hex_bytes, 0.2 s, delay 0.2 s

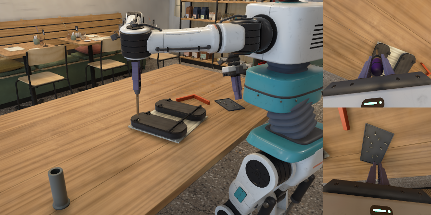R 402 508 1301, 17 94 -29, 87 0 49, 8. L -102 360 1054, -1 100 0, 6 0 100, 32. Base. Camera 565, 0 40 92, 100 0 0

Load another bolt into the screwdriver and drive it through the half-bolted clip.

7FE7DA7C591181AB06EDF800800800800800800FFF800800800
